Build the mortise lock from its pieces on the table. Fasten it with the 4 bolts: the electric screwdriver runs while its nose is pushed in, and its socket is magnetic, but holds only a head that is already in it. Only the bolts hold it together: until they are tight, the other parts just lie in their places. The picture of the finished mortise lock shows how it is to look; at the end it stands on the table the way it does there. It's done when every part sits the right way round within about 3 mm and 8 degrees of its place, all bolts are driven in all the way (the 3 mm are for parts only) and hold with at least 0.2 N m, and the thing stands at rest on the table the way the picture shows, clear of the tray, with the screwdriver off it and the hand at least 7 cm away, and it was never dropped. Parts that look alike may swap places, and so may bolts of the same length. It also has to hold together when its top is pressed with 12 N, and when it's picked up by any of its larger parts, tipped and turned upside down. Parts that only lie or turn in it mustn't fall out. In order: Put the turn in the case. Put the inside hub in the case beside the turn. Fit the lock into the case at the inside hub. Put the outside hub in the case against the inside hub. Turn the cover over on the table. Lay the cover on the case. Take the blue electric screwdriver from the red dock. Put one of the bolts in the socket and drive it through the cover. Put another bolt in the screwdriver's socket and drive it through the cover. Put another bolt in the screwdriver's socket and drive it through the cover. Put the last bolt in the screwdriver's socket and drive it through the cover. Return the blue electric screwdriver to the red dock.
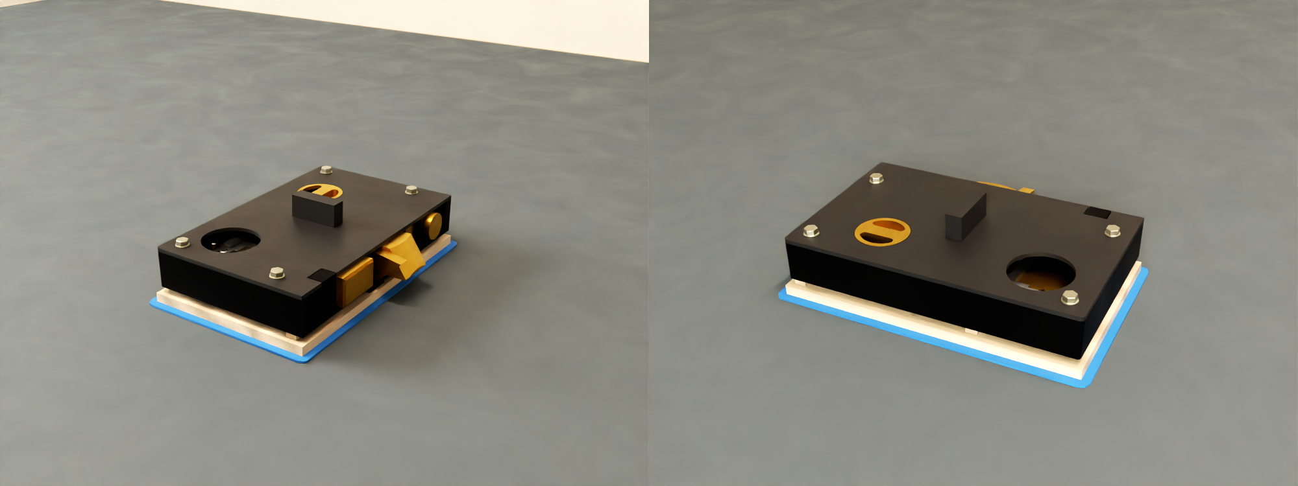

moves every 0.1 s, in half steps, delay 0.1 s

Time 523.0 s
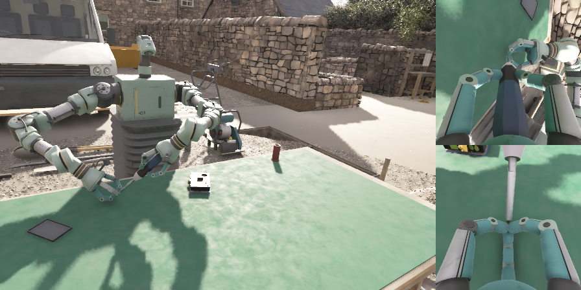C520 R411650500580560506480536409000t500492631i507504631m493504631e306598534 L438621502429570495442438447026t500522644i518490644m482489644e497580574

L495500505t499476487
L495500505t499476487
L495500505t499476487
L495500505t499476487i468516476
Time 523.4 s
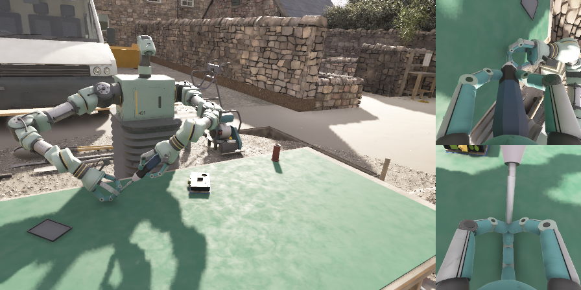C520 R411650500580560506480536409000t500492631i507504631m493504631e306598534 L437622502429570495442438447026t500522644i518490644m482489644e496581574

L493502503t499476487
L493504503t499476487
L491506504t499476487
Rm503499499 L489506504t499476487
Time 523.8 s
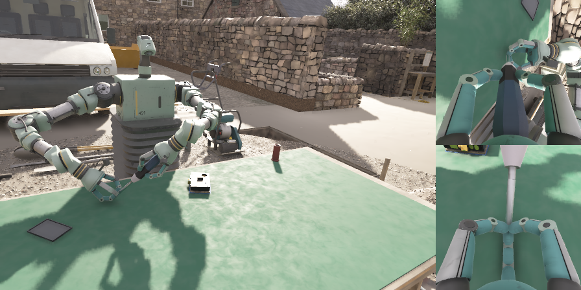C520 R410650500580560506480536409000t500492631i506505631m493504631e306598534 L436623502429570495442438447026t500522644i518490644m482489644e496581574

L487508505t499476487
L487508505t499476487
R507492503 L489508506t499476487
L491504506t499476487
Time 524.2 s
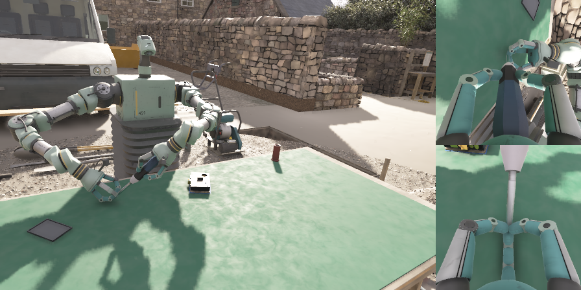C520 R410651500580560506480536409000t500492631i505506631m493504631e306598535 L435624502429570495442438447026t500522644i518490644m482489644e495582574

Lt499476487
Lt499476487
Lt499476487
Lt499476487
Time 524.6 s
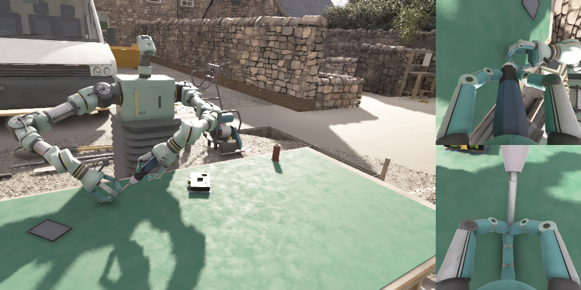C520 R410651500579560506480536409001t500492631i505507631m492503631e306598535 L435624502429570495442438447025t500522644i518490644m482489644e495582574

Rt500502499 Lt499476487
L493502507t499476487
Ri499495499 L495500507t499476487
L498496509t499476487i467515476
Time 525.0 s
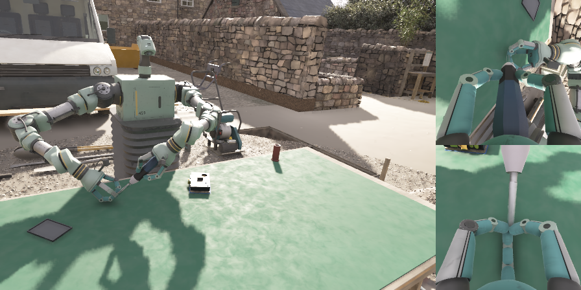C520 R410651500579560506480536409000t500492631i505507631m492503631e306598535 L435624502429570494442438447025t500522644i518491644m482489644e495582574

L501492508t499476487
L505488507t499476487m535521470
L509486506t499476487
L511484506t499476487
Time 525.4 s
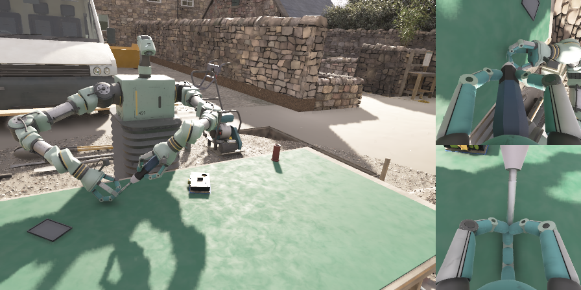C520 R411650500580560506480536409000t500492631i505505631m493503631e306598534 L436623502429570495442438447026t500522644i518490644m482489644e496581574

L512482508t499476487
Rt500502499i498498499m503499498 L514482508t499476487
L518478507t499476487
L523472506t499476487
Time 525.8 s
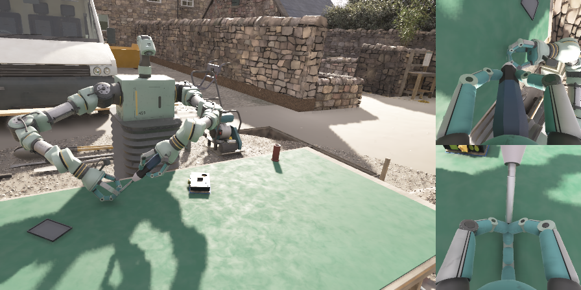C520 R411650500580560506481536409000t500492631i505504631m494503631e307598534 L438621502429570495442438448026t500522644i518491644m483489644e497580574

Rm504498498 L528468507t499476487
R500498502t500503499i497498498 L528468507t499476486m534522469
R501496504t500504498i496497497m505498497 L501494504t499476486
Rm506497496 L491504504t499476486
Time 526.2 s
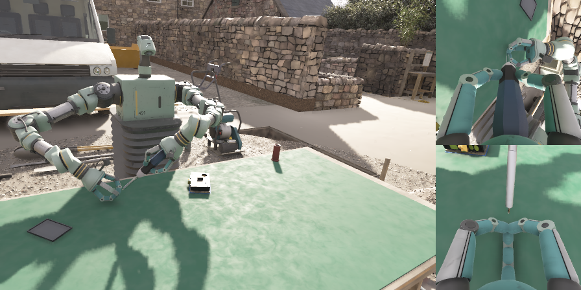C520 R411650500580560506480536409000t500493632i505504631m494503631e307598534 L442616503429570495442438448025t500522644i518491644m482489644e499577575

R501496504t500504497i495496496 Lt499476486
Lt499476486i467514476
Rm506497496 Lt499476486
Lt499476487m535522469
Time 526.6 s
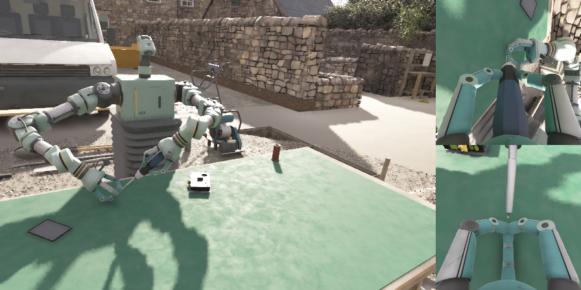C520 R411650500580560506480536409000t500493632i505503631m494503631e307598534 L440618503429570495442438447026t500522644i518490644m482489644e498579575

Lt499476487
Lt499476487
L507488505t499476486
L517478505t499476486
L522474506t499476487
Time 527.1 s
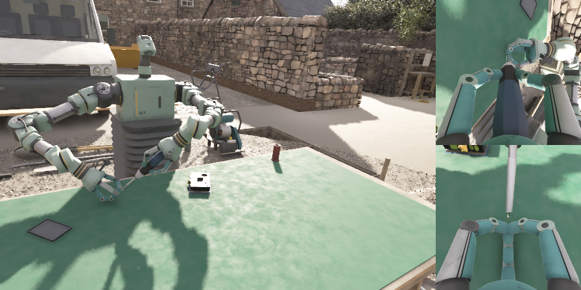C520 R411650500580560506480536409000t500493632i505503631m494503631e307598534 L441617503429570495442438447025t500522644i518490644m482489644e498578575

Lt499476487
Lt499476487
Lt499476487
L501496504t499476487
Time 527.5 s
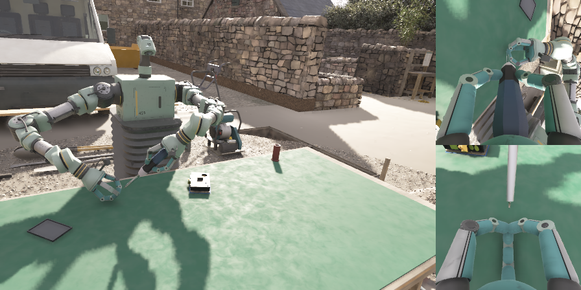C520 R411650500580560506480536409000t500493632i505503631m494503631e307598534 L443616503429570495442438448025t500522644i518490644m482489644e499577575

Lt499476487
Lt499476487
Lt499476487
Lt499476487
Lt499476487
Lt499476487
Lt499476487
Lt499476487
Lt499476487
Lt499476487
Lt499476487
Lt499476487
Lt499476487
Lt499476487
Lt499476487
Lt499476487
Lt499476487
Lt499476487
Lt499476487
Lt499476487
Lt499476487
Lt499476487
Lt499476487
Lt499476487
Lt499476487
Lt499476487i467513476
Lt499476487
Lt499476486
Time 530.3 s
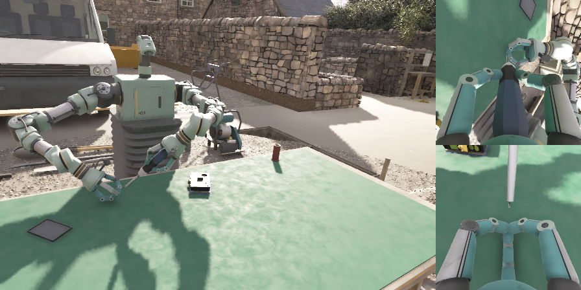C520 R411650500580560506480536409000t500493632i505503631m494503631e307598534 L443616503429570495442438447026t500522644i518490644m482489644e499577575

R496490503499500504500t500503498i497498497m504498497 L503490506t499476487m534522470
R493480503500500510500t500499500i501500500m500500499 L509486506t499476487
R481460506498500523500t500492501i507504501m494504501 L518476511504496499500t499476487
R473442509498500533500t500496501i505502502m496503501 L530468519509490496500t499476486
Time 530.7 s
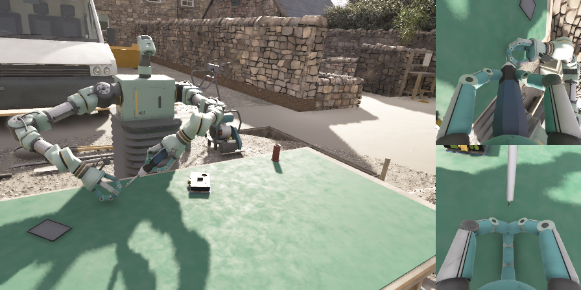C520 R410648500578563506479535409000t500492632i506504631m493504631e306596534 L444615503429570495442438447026t500522644i518490644m482489644e500576576

R461424511496500545500t500491501i510505502m491505501 L543458533521478492500t499476486
R456412512496500554500t500497500i504502501m497502501 L554450549532464486500t499476486
R451404511495500560500t500491500i508505500m492505500 L559446564545448479500t499476487
R449402512495500562500t500498500i502502500m498501500 L563444576552436476500t499476487
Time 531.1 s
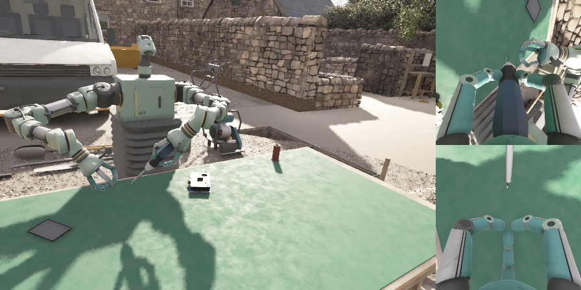C520 R403637501559581505471526408016t500484633i514508633m486508633e306585531 L452609508434575495448449431026t500522644i518490644m482489644e509569581

R449400510495500562500t500491500i508505500m492505500 L563450584556428473500t499476487m535521470
R449402512495500562500 L565460585554422474500t499476487
R455408510497500558500 L563470586550420472500t499476487i468514477
R459418510498500553500 L565480585548416473500t499476487
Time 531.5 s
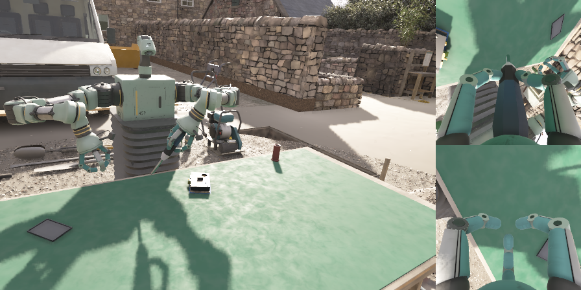C520 R393621502526597501464511407033t500475633i521512633m479512633e313574525 L463601522449586495479482404025t500522644i518490644m482489644e520558592

R469434508498500543500 L565486585544414473500t499476487m535522469
R477452506498500531500 L565492585540412474500t499476487
R489472506499500518500 L565494585536412473500t499476487
R495486505 L565494585531410472500t499476487
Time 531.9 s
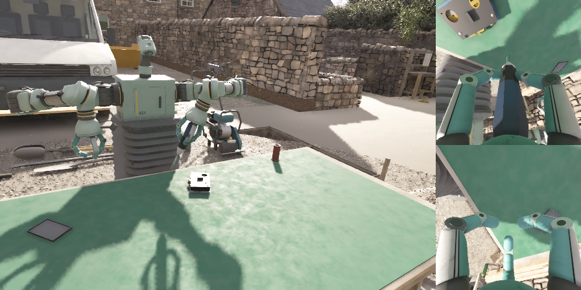C520 R387610503503600499462500407036t500474633i522513633m478513633e319566522 L474600536465594496530507405025t500522644i518490644m482489644e528550603

L565494585527408471500t499476487
L565496584521408472500t499476487
L563498584517410472500t499476487
L562500580513412473500t499476487m535521469
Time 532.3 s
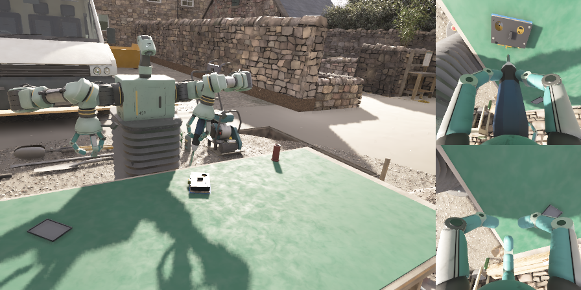C520 R386609503500600500462500407036t500474633i522513633m478513633e320565522 L486600551484599497576511436025t500522644i518490644m482490644e533544615

L551504568510424478500t499476487
L541510553505440483500t499476487
L525514534502462489500t499476487
L514516520501480494500t499476487
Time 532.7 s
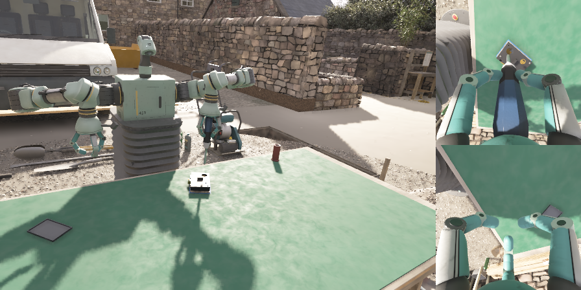C520 R386609503500600500462500407036t500474633i522513633m478513633e320565522 L495602562498600499597502476025t500522644i518490644m482489644e536543622

L503514507t499476487
L501512504502498498500t499476487
L498508502t499476487m535521470
L498506502t499476487
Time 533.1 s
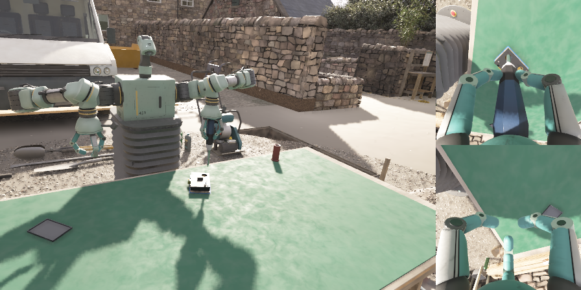C520 R386610503500600500462500407036t500474633i522513633m478513633e320565522 L496605563500600499598500481025t500522644i518490644m482489644e536544622

L498506502t499476487
L500504502t499476487
L501502504t499476487
L501500504t499476487
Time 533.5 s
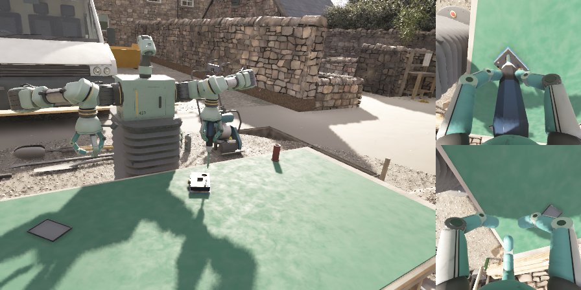C520 R386609503500600500462500407036t500474633i522513633m478513633e320565522 L496607563501600499598499481025t500522644i518490644m482489644e537545622

L499500504t499476487
L498498502t499476487
Lt499476487
Lt499476487
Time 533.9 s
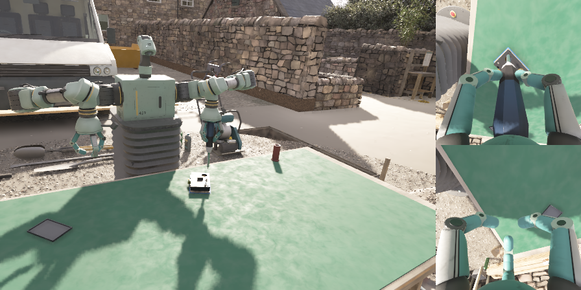C520 R386609503500600500462500407036t500474633i522513633m478513633e320565522 L496608563501600499598499481025t500522644i518490644m482489644e537546622

Lt499476487
Lt499476487
Lt498476487
Lt498476487
Lt498476487
Lt498476487
Lt498476487
Lt498476487
Lt498476487
Lt498476487m536520469
Lt498476487
Lt498476487
Lt498477487i468514477
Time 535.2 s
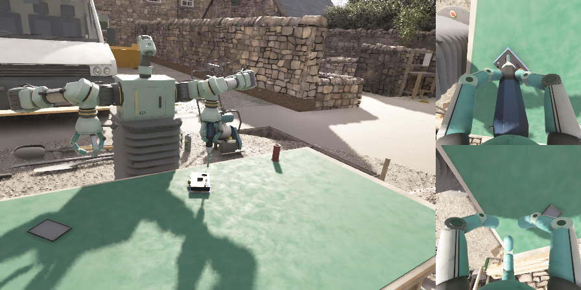C520 R386609503500600500462500407036t500474633i522513633m478513633e320565522 L496608563500600499598499481025t500522644i518490644m482489644e537546622

Lt498477487
Lt498477487m536521468
Lt498476487
Lt498476487
Lt498477487
Lt498477487i468513477
Lt498477487
Lt498477487
L500498502t498477487
L500500502t498477487
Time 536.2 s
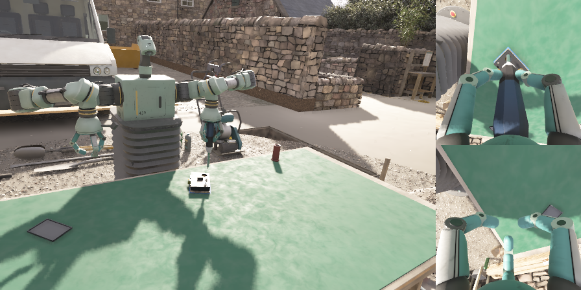C520 R386609503500600500462500407036t500474633i522513633m478513633e320565522 L496608563500600499598499481025t500522644i518491644m482489644e537546622

L500504502t498477487
L500508502t498477487
L500512502t498477487
L500512502t498477487
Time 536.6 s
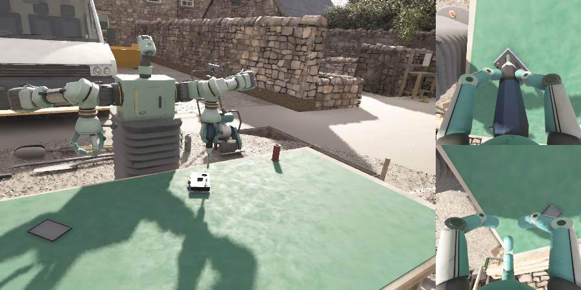C520 R386609503500600500462500407036t500474633i522513633m478513633e320565522 L496610563500600499598499481025t500522644i518491644m482489644e537547621

L501510504t498477487m535522469
L501508504t498477487
L501508504t498477487
L500508502t498476487
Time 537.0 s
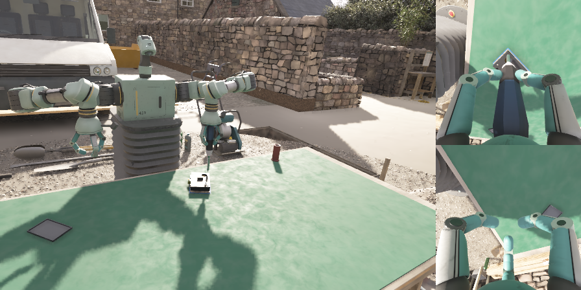C520 R386609503500600500462500407036t500474633i522513633m478513633e320565522 L496612563501600499598499481025t500522644i518491644m482489644e537548621

L500508502t498476487
L498506502t498477487
L498502502t498477487
L498500502t498477487
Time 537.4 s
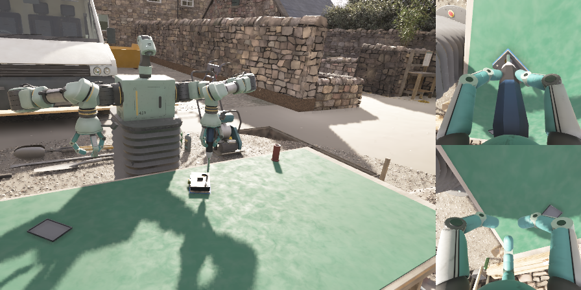C520 R386609503500600500462500407036t500474633i522513633m478513633e320565522 L496614563500600499598499481025t500522644i518491644m482489644e538549621

L500502502t498476487
L500504502t498477487
L500506502t498477487
Lt498477487
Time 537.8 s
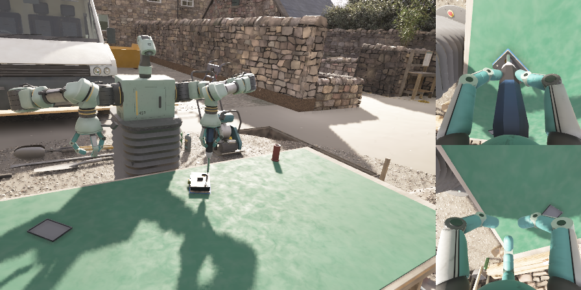C520 R386609503500600500462500407036t500474633i522513633m478513633e320565522 L496614563501600499598499481025t500522644i518491644m482489644e538550621

Lt498477487
L500504502t498477487
Lt498477487
Lt498476487m535521469
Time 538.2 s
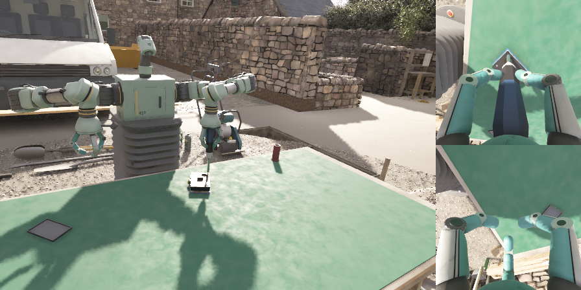C520 R386609503500600500462500407036t500474633i522513633m478513633e320565522 L496615563501600499598499481025t500522644i518491644m482490644e538550621

Lt498477487m535520470
Lt498477487i469513478m535520471
Lt498477487
Lt498477487
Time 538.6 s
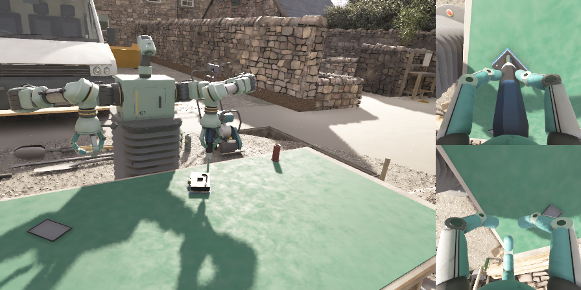C520 R386609503500600500462500407036t500474633i522513633m478513633e320565522 L496615563501600499598499481025t500522644i517490644m482489644e538550621

Lt498477487
Lt498477487
L501502506500500500500t498477487
Lt498477487m535521470
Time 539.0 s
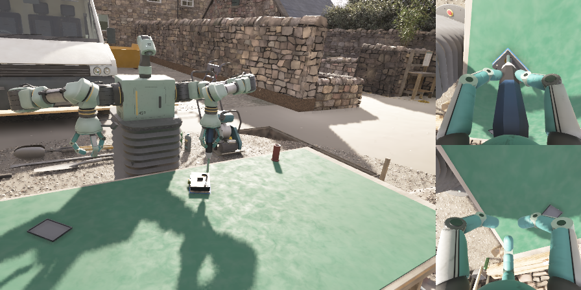C520 R386609503500600500462500407036t500474633i522513633m478513633e320565522 L496615563500600499598499481025t500522644i518490644m482489644e538550621

Lt498477487
L501502504t498477487
L501498504t498477487m535520471
L501494504t498477487m535521470
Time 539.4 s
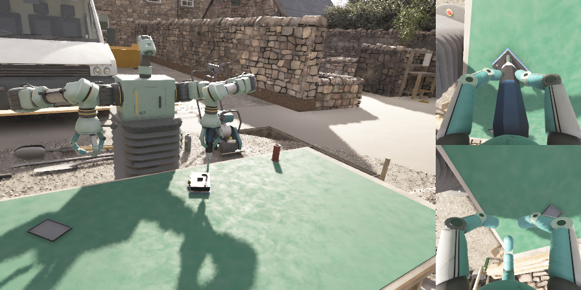C520 R386609503500600500462500407036t500474633i522513633m478513633e320565522 L496614563500600498598499481025t500522644i518490644m482489644e538550621

L501492504t498477487
L501492504t498477487
L500492502t498477487
Lt498477487
L498492502t498477487m535521469
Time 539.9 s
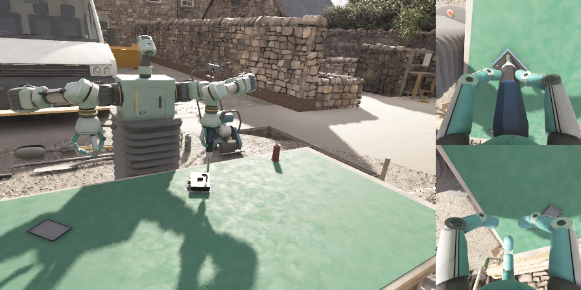C520 R386610503500600500462500407036t500474633i522513633m478513633e320565522 L496614563500600499598499481025t500522644i518491644m482489644e538549621

Lt498477487i469512478
Lt498477487
Lt498477487m535521470
Lt498477487
Lt498477487
Lt498477487
Lt498477487
Lt498477487
Lt498477487
Lt498477487
Lt498477487
L501498504t498477487
L501500504t498477487
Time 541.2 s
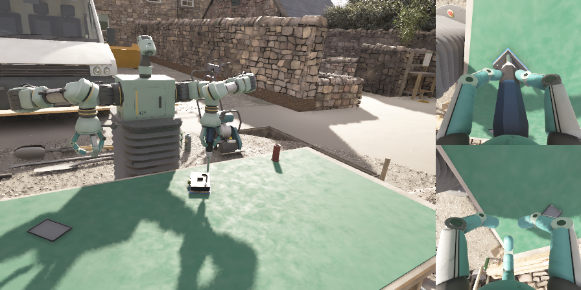C520 R386609503500600500462500407036t500474633i522513633m478513633e320565522 L496613563500600499598499481025t500522644i518490644m482489644e538549621

Lt498477487
L498500502t498477487
L498502502t498477487
L498504502t498477487
L500506502t498477487m535521469
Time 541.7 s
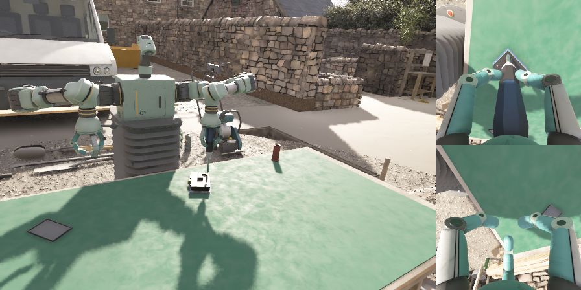C520 R386609503500600500462500407036t500474633i522513633m478513633e320565522 L496614564501600499598499481025t500522644i518490644m482489644e538550621

L500506502t498477487
Lt498477488i469512479
L501504504t498477488m535521470
Lt498477487m535521469
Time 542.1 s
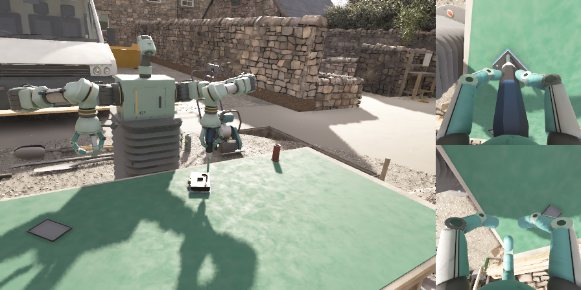C520 R386609503500600500462500407036t500474633i522513633m478513633e320565522 L496614564501600499598499481025t500522644i518491644m482489644e538550621

Lt498477487
Lt498477487m535520470
Lt498477488m535520471
Lt498477488
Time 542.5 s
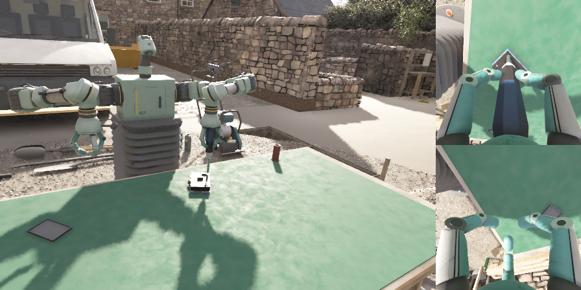C520 R386610503500600500462500407036t500474633i522513633m478513633e320565522 L496614563501600498598499481025t500522644i518490644m482489644e538550621

Lt498477488
Lt498477487
Lt498477488
Lt498477488
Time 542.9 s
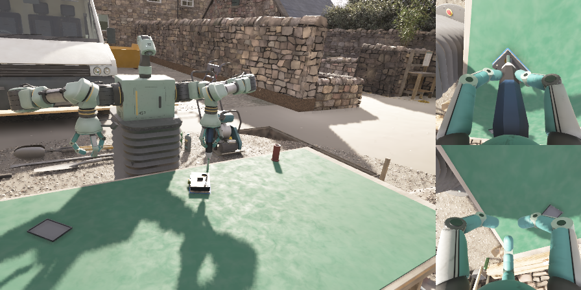C520 R386609503500600500462500407036t500474633i522513633m478513633e320565522 L496614563500600498598499481025t500522644i518490644m482489644e538550621

Lt498477488
Lt498477487m535521470
Lt498477488
Lt498477487
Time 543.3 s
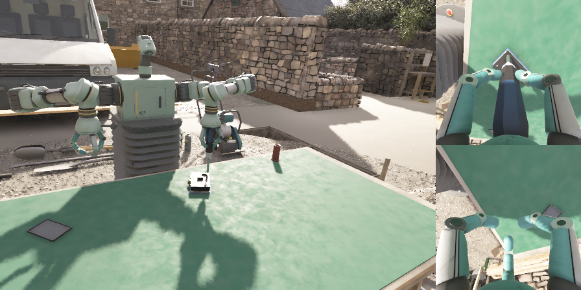C520 R386609503500600500462500407036t500474633i522513633m478513633e320565522 L496615563500600498598499481025t500522644i518490644m482489644e538550621

Lt498477488
Lt498477488
L500500502t498477487m535521469
L500498502t498477487
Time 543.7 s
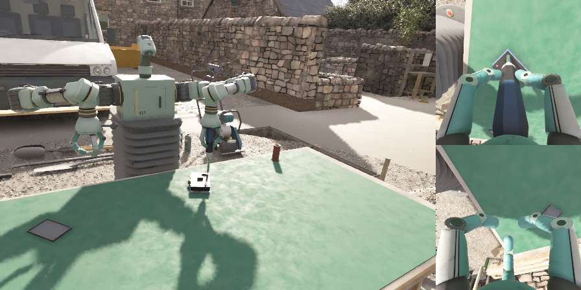C520 R386609503500600500462500407036t500474633i522513633m478513633e320565522 L496615564501600499598499481025t500522644i518490644m482489644e538550621

L500494502t498477487m535520470
L501492504t498477487m535521470
L501492504t498477487
Lt498477487
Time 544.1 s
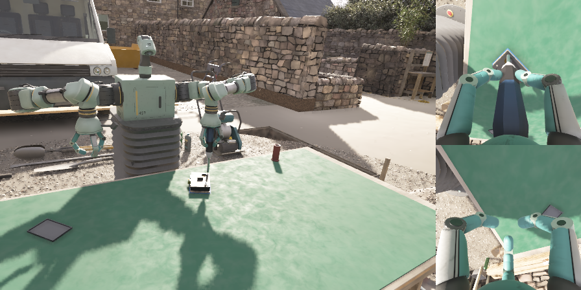C520 R386610503500600500462500407036t500474633i522513633m478513633e320565522 L496614563501600499598499481025t500522644i518490644m482489644e538550621

Lt498477487
Lt498477487i469511479
Lt498477487
L498494502t498477487
Lt498477488
Lt498477487
Lt498477487
Lt498477487
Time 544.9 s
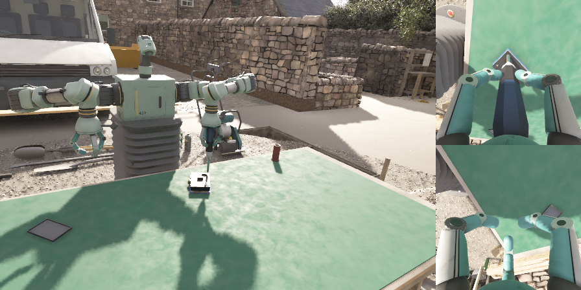C520 R386609503500600500462500407036t500474633i522513633m478513633e320565522 L496614564500600499598499481025t500522644i518490644m482489644e538549621

Lt498477487
Lt498477487
Lt498477487
Lt498477487
Lt498477488
Lt498477488
Lt498477488
Lt498477487
Lt498477487
L501496504t498477487
L501498504t498477487
L501500504t498477487
L498500502t498477487
L498502502t498477488
L498504502t498477488
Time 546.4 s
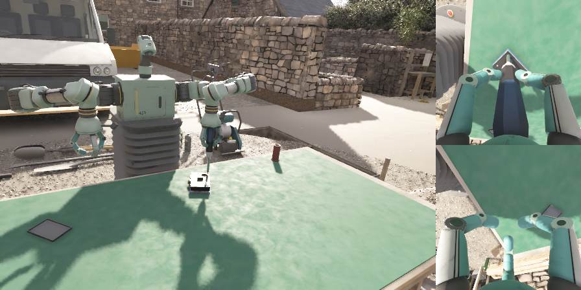C520 R386609503500600500462500407036t500474633i522513633m478513633e320565522 L496614564500600499598499481025t500522644i518490644m482489644e538550621

L500506502t498477487
L500506502t498477487
Lt498477487
Lt498477488
